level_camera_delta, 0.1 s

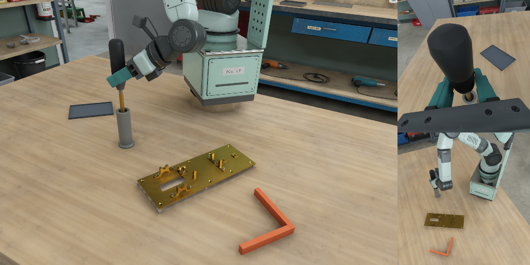R -201 295 728, -82 54 18, 21 0 98, 41. Camera 506, 2 53 85, 100 -4 0

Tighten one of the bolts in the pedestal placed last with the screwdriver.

R499470498500500500460
